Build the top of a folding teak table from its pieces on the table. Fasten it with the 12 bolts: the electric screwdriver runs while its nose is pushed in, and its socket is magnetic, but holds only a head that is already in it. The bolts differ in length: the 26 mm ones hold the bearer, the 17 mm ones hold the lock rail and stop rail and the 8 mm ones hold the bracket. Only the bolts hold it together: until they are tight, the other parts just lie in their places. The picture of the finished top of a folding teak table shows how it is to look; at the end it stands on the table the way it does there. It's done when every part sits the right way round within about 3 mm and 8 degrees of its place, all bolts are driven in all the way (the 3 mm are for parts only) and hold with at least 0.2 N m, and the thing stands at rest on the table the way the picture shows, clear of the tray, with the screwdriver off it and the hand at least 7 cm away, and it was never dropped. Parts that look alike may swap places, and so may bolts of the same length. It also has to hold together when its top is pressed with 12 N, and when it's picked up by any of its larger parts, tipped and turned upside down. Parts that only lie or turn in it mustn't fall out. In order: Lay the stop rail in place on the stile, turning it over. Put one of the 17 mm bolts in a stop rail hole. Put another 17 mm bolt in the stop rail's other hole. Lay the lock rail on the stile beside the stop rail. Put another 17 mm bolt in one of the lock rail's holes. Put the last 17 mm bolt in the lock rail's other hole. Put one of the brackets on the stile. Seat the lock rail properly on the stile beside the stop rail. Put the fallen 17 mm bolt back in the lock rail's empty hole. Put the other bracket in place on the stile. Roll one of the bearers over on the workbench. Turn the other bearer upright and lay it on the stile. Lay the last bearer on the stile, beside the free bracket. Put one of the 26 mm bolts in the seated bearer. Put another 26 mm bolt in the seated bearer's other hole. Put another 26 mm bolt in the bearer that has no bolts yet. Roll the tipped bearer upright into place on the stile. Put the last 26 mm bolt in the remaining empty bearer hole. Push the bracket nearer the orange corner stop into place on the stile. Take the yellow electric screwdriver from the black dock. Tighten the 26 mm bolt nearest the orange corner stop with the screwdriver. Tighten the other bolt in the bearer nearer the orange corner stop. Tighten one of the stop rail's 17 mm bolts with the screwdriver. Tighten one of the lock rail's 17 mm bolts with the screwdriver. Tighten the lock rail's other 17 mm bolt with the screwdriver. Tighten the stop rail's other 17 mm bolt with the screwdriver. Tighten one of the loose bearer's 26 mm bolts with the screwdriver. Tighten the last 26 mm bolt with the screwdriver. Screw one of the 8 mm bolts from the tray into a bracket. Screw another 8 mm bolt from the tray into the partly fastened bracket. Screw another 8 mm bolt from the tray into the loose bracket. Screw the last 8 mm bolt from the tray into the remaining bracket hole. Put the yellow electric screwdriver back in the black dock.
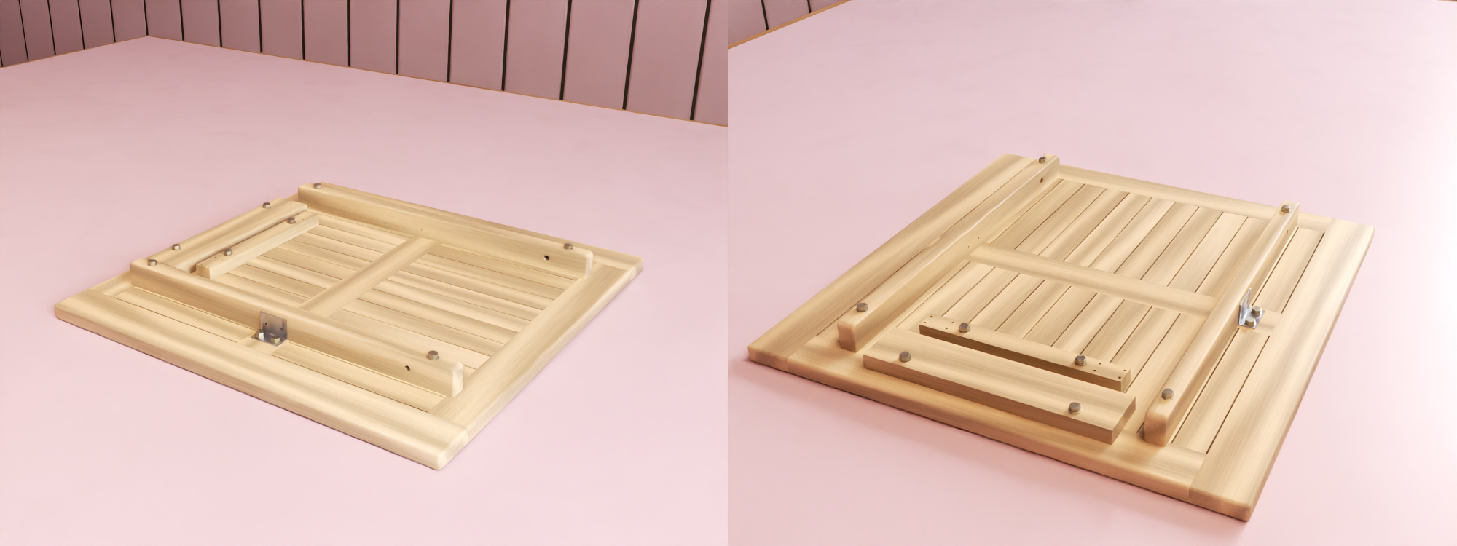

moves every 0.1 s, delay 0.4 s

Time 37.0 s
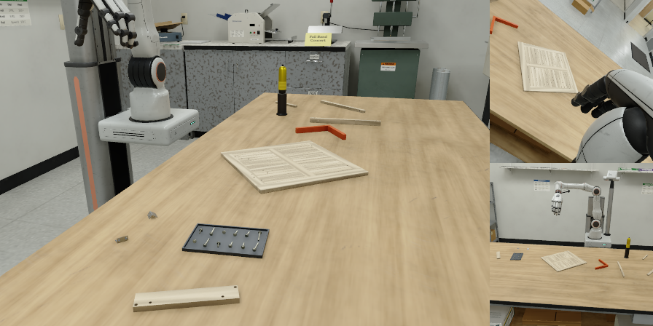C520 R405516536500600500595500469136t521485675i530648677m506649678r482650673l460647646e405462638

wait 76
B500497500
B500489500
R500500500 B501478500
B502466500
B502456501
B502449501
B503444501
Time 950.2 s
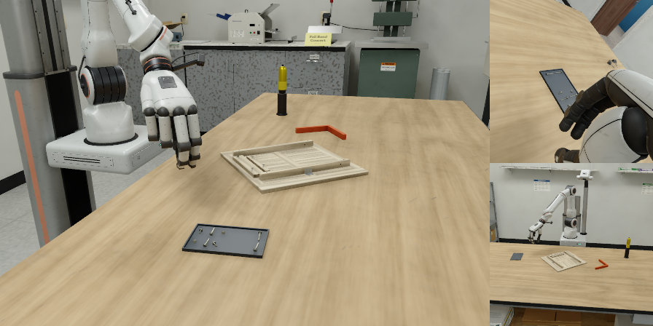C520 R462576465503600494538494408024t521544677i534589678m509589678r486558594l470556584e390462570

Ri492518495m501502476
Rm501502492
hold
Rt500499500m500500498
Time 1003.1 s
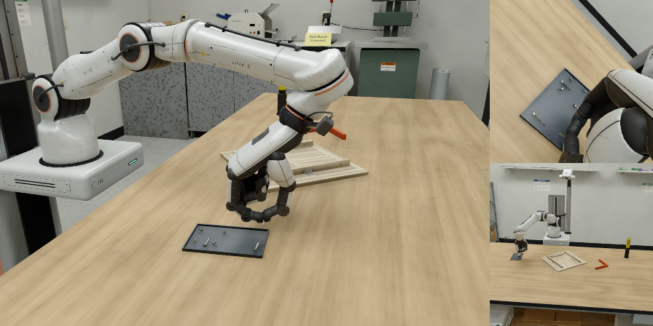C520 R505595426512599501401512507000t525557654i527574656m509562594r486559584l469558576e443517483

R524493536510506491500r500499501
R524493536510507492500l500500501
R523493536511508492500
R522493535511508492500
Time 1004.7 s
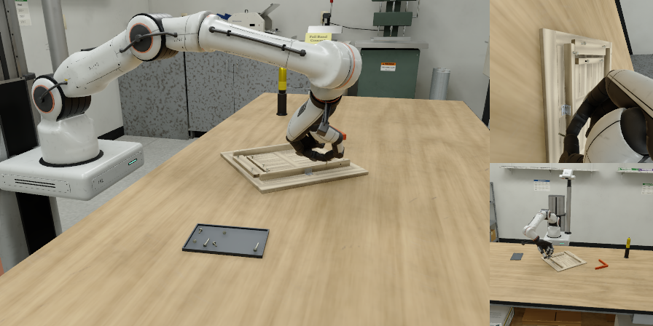C520 R549585489556575534427525564000t524557654i527574656m509562597r486558587l469557578e446512492

R518496528511508497500
R513496521509506498500
R508497514506504498500
R504499507504503498500
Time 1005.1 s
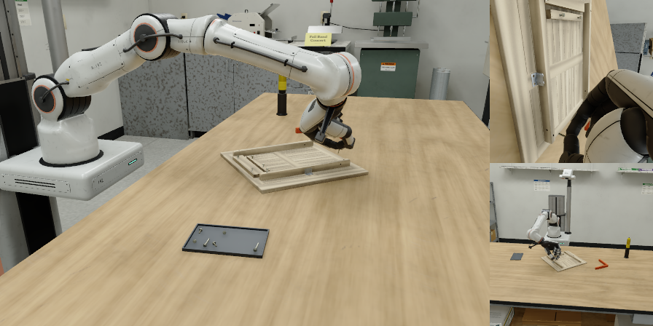C520 R560583505564567538440513579000t524557654i527574656m509562597r486558587l469557578e447512496

hold
hold
R499499500
hold
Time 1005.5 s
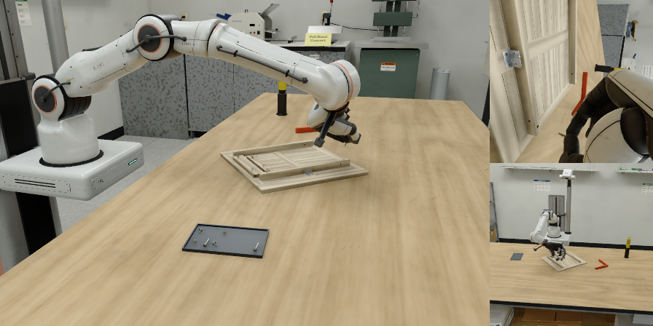C520 R566581514568561540447505584000t524557654i527574656m509562597r486558587l469557578e448513498

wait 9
R499501500
R498507499m500500501r500500501
R497514499l501499501
R497518499
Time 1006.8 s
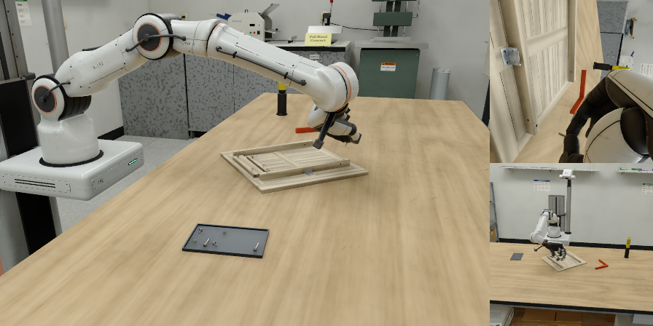C520 R567581514569560540447505585000t524557654i527574656m509562597r486558587l469557578e448512498

R498516499
R498508499m499500501
R499501500
hold
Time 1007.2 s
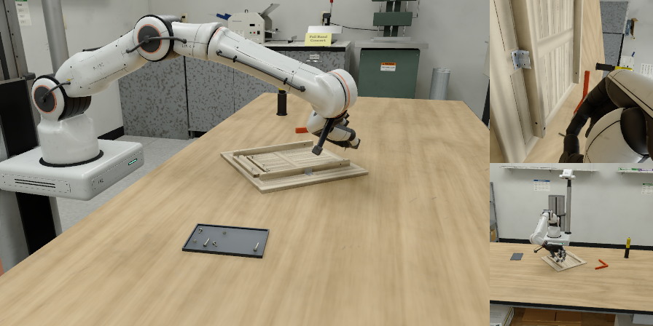C520 R566585514569560540447505585000t524557654i527574656m510562598r486558587l470557579e449513498

Rm500500501
Rr500500501
Rl500500501
hold
